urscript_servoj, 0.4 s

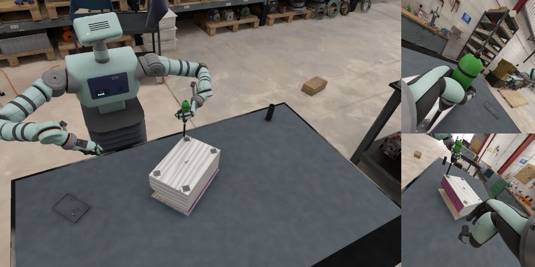R joints 67 67 -43 105 131 -79 11, 468 -147 296, -16 15 -98, 43 90 6, 4, tips 15 27 90, 15 52 92, 5 36 62. L joints -6 72 14 124 141 -44 43, 393 246 325, -8 -97 -21, -100 7 7, 0, tips 12 -35 103, 17 -39 104, 4 -37 101. Torso joints 248. Base. Camera 1314 -112 1151, -64 34 -69, 42 90 5
servoj([1.1681, 1.1651, -0.7455, 1.8374, 2.2848, -1.3727, 0.1897]) # right
rq_move(241) # right
set_thumb([0.015, 0.027, 0.090]) # right
set_index([0.015, 0.052, 0.092]) # right
set_middle([0.005, 0.036, 0.062]) # right
servoj([-0.1000, 1.2480, 0.2452, 2.1705, 2.4567, -0.7641, 0.7530]) # left
rq_move(255) # left
set_thumb([0.012, -0.035, 0.103]) # left
set_index([0.017, -0.039, 0.104]) # left
set_middle([0.004, -0.037, 0.101]) # left
set_torso([0.248])
set_base([0.000, 0.000, 0.0000])

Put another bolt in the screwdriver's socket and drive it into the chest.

servoj([1.1692, 1.1642, -0.7459, 1.8361, 2.2850, -1.3734, 0.1902]) # right
rq_move(240) # right
set_thumb([0.015, 0.026, 0.091]) # right
set_index([0.015, 0.051, 0.091]) # right
servoj([-0.1005, 1.2401, 0.2395, 2.1672, 2.4561, -0.7674, 0.7465]) # left
set_thumb([0.018, -0.053, 0.095]) # left
set_index([0.015, -0.020, 0.092]) # left
set_middle([0.004, -0.036, 0.101]) # left
